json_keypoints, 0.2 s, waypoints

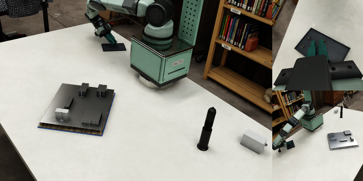R -24 -444 795, -23 79 -57, 96 28 0, 10. Camera 1040 1033 1687, -54 -62 -57, -78 62 7
{"arm": {"points": [3.4, -538.7, 863.7, -38.2, -448.3, 795.0, -9.2, -440.0, 795.0]}}

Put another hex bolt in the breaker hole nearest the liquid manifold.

{"arm": {"points": [3.1, -535.1, 854.7, -38.5, -444.7, 786.0, -9.6, -436.4, 786.0]}}
